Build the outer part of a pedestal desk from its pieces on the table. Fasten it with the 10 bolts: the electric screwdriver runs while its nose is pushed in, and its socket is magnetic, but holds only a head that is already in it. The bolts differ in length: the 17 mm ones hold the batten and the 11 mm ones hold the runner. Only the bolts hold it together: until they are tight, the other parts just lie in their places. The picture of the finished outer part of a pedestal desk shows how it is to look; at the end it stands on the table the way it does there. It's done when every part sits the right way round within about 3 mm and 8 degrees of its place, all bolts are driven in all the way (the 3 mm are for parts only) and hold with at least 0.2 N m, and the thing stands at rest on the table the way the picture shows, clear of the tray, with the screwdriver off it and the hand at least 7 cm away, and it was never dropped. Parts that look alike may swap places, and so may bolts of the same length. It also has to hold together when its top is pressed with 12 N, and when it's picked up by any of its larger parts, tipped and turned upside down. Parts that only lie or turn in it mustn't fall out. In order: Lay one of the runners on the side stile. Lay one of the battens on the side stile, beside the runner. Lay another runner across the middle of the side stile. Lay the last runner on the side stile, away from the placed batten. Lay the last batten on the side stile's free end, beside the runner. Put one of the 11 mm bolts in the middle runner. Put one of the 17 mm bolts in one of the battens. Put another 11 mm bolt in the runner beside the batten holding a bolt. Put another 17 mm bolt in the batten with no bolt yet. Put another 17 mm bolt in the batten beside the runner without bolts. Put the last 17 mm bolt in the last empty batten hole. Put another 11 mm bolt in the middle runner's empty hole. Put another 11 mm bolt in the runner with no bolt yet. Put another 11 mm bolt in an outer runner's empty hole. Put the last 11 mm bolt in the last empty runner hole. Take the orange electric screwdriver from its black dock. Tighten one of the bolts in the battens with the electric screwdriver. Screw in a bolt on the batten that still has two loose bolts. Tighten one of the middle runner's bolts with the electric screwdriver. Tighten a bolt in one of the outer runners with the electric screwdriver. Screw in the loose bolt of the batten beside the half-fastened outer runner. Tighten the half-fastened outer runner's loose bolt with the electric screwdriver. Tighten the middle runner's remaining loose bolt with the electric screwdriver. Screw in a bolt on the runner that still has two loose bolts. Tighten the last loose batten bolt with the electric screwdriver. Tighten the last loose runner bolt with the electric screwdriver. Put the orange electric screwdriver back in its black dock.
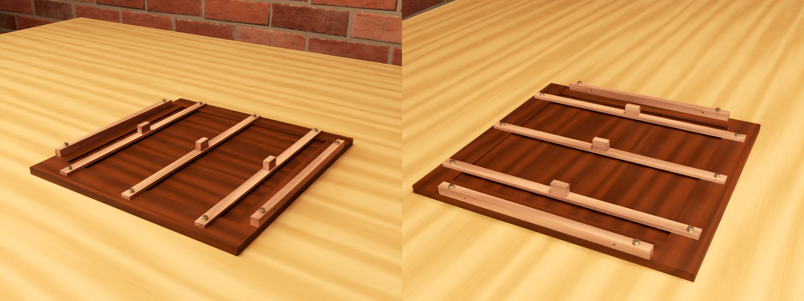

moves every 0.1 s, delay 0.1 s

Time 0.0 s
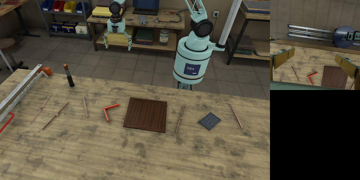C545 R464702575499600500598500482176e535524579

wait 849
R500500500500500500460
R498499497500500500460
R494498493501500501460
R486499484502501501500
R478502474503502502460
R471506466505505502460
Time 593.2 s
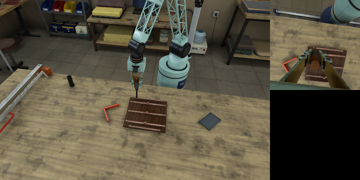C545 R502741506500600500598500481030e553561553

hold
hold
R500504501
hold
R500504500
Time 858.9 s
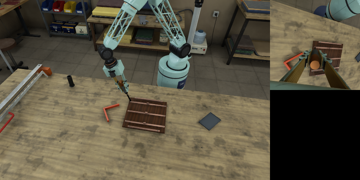C545 R478742497532595497593468481030e521578544

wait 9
R500501499
R501504500
R502505500
R502504500
R502502500
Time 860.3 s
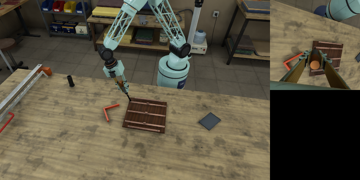C545 R479743496532595497593468481030e520579543

R500501501
R499499501
R499500500
hold
hold
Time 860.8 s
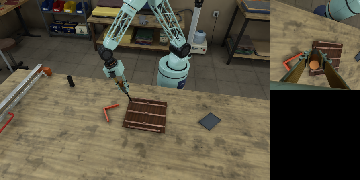C545 R478743497532595497593468481030e520578544

hold
hold
hold
R502499500500500502500
R507497500500500505500
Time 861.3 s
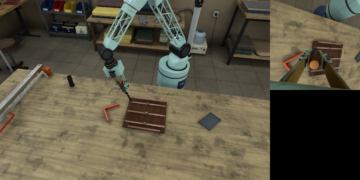C545 R479743497532595497593468481030e521578544

R511495500500500508500
R512496501501500509500
R511496500501500509500
R511497500501500509500
R512497501502500509500
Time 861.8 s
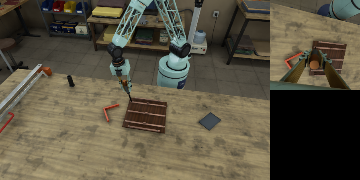C545 R485741497516599497597484480030e534570546

R512499499501500509500
R512499499501500509500
R513498500501500508500
R510499500501500505500
R505500500
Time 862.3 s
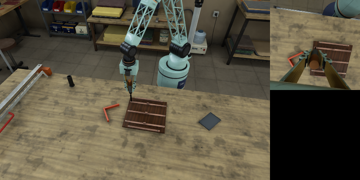C545 R490741496500600499598500480030e545566547

R501502500
hold
hold
hold
hold
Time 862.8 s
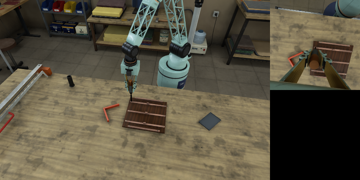C545 R491741496499600499598501480030e547565548

hold
hold
R501500500500500498500
hold
R501500500499500499500
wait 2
R500501499
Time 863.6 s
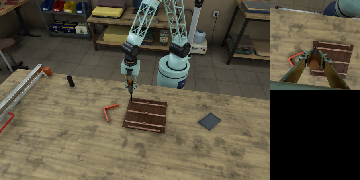C545 R491741496499600498598501480030e547565548

hold
hold
hold
hold
R501501500
R501503500
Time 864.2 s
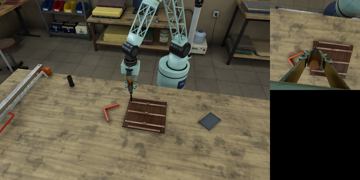C545 R491741496499600498598501480030e547565548

R502505499
R501506499
hold
R501504500
hold
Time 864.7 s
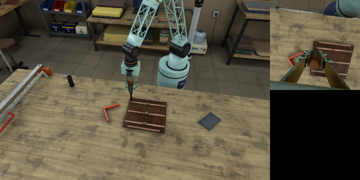C545 R491742496498600499598501480030e546565547

R501504500
hold
hold
hold
hold
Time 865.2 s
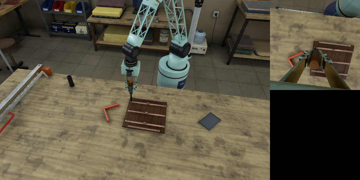C545 R491742496498600499598501480030e546565547

hold
R502503500499500498500
hold
R502504500
hold
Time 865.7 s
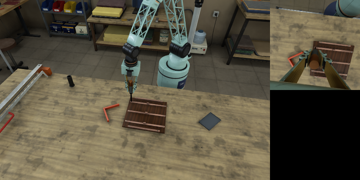C545 R491742496498600499598502480030e547565547

R501504500
hold
R501504500
hold
hold
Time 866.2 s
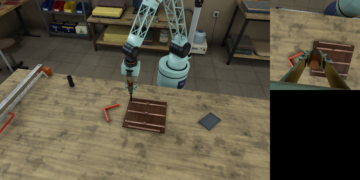C545 R491743496498600499598502480030e546565547

hold
hold
R502504500
hold
hold
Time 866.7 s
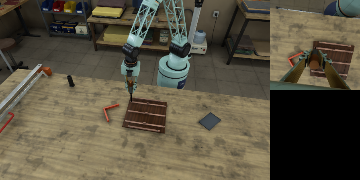C545 R491743496498600499598502480030e546565546

R501504500
hold
hold
hold
hold
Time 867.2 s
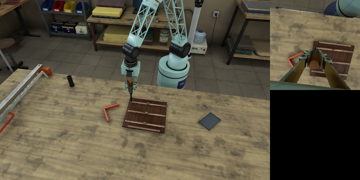C545 R491743496498600499598502480030e546566546

R502504500
hold
R501504500
R501504500
hold
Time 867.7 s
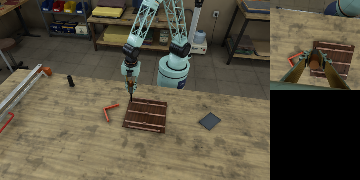C545 R491743496498600499598501480030e546566546

hold
hold
R501505500
hold
R502504500
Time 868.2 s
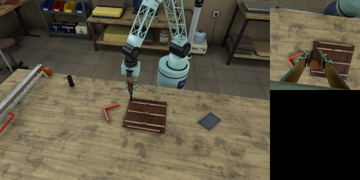C545 R491743496498600499598501480030e546566546

hold
hold
R501504500
hold
hold
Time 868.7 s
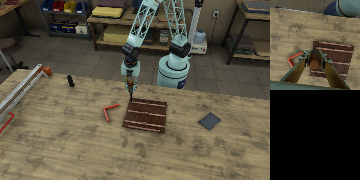C545 R491743496499600499598501480030e546566546

hold
R501501500
R502497501
R505497501500500501500
R509499500501500504500
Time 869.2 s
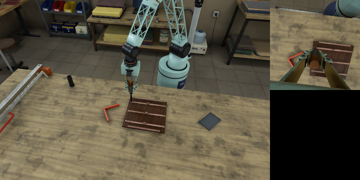C545 R491742496499600498598501480030e546565547

R512499498501500507500
R514500497501500508500
R514500497501500507500
R513501497502500507500
R514501498502500507500
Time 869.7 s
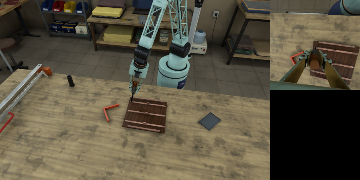C545 R498743495481598502596519480030e556563546

R515502498501499507500
R514502497501499508500
R513503497501500508500
R512503498501500506500
R510503499501500504500
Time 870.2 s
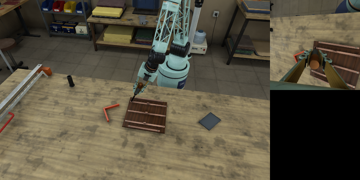C545 R504744493463593506591538481030e564563540

R507500500500500502500
R504496499
R502495500
R501498500
hold
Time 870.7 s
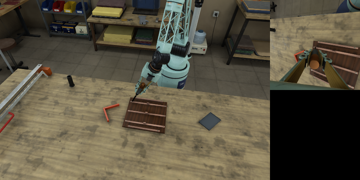C545 R507744493461592506590540482030e568562538

hold
R500499500500500501500
hold
hold
hold
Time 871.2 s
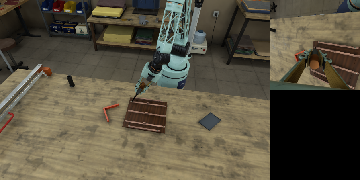C545 R507743493460591506590541482030e568562538

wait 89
R500496500
R500491500
R498481501
R494471502
R486464505500500498500
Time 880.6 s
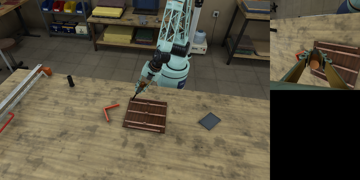C545 R507740493460591506589541482030e570561542

R475463508500500497500
R465467512500500497500
R458473515499500497500
R454478517500500498500
R451482518500500499500
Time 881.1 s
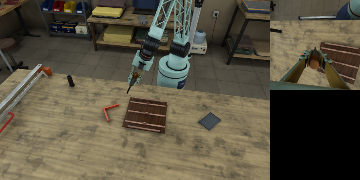C545 R493722498466594504592534481030e570556558

R449487518500501499500
R449490520501501499500
R450491520501500499500
R450491519501500499500
R450493518500500499500
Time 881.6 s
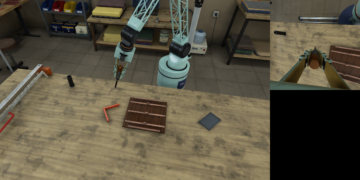C545 R466715508474596503595526481030e559558563

R449494517500500499500
R450495517500500499500
R449496517501500499500
R449498519501500499500
R449498519500500499500
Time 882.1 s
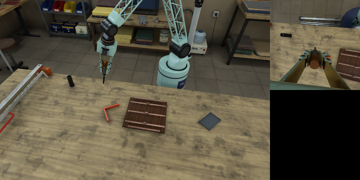C545 R436711519481598502596519481030e538564563

R450499519500500499500
R450499518500500499500
R450499518500500499500
R450499519500500498500
R449499520500500498500
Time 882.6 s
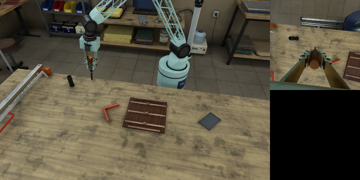C545 R412711528486599501597514481030e521572564

R448500519500500499500
R448500517500500499500
R448501516500500499500
R448503516499501498500
R449504516499501498500
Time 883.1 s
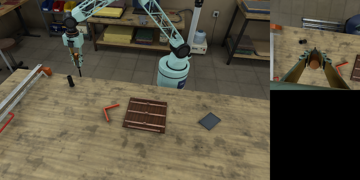C545 R382710539494600500598506481030e492591567

R452504517500500499500
R455504516500500499500
R462504514
R470506510499500501500
R483510506
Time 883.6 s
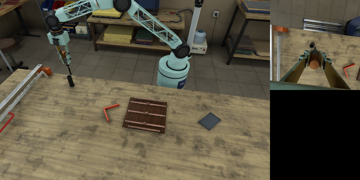C545 R358712547500600499598500481030e472611570

R492517503
R498529500
R500540500
R500545500
R500544500
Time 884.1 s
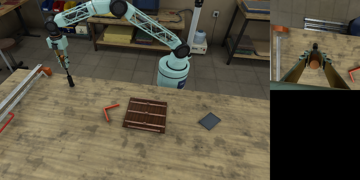C545 R355728548498600499598501481030e468616570

R501536499500500500500
R501526499
R501516500
R501509500
R501504500
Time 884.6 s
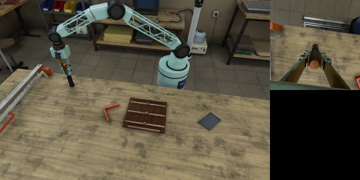C545 R355743548499600499598501481030e465620569

hold
hold
hold
hold
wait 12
R500501499500500500525
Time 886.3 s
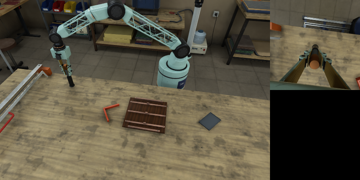C545 R355744548498600500598502481030e466620569

hold
hold
R500500501
hold
R500497500
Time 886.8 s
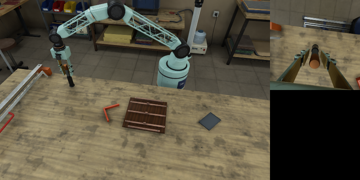C545 R355744548498600500598502481055e465620569

R500493500
R501486501
R501479501
R500473500
R500471500
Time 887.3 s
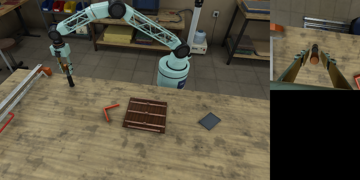C545 R355737548498600499598502481055e467618569

R500470500
R500470500
R499472499
R499474500
R500481500
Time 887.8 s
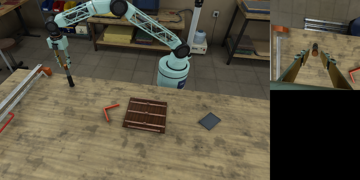C545 R355720548498600499598502481055e470613570

R500488500
R500495500
hold
hold
hold
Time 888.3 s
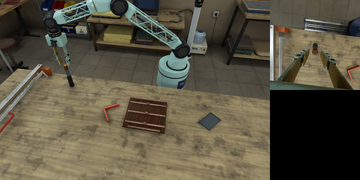C545 R355716548498600500598502481055e471613570

hold
hold
hold
hold
hold
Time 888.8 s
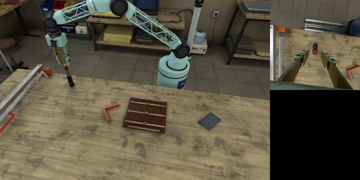C545 R355716548498600500598502481055e471613570

done
